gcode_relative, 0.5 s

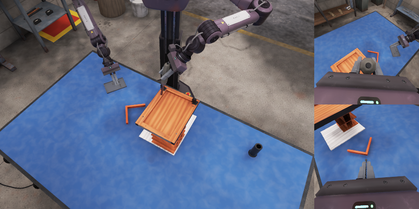R 422 -248 146, 53 45 -72, 61 -79 -4, 2. L 535 85 423, 32 -63 -71, -89 -45 0, 29. Base. Camera 1208 247 1186, -54 -16 -83, -23 97 -4

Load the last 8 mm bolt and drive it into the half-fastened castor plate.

T1 G91 G1 X49.9 Y81.3 Z28.2 A13.4 B-17.3 C-1.1 S4.4
T2 G91 G1 X5.2 Y-111.6 Z-10.4 A2.4 B0.9 C1.3 S0.1
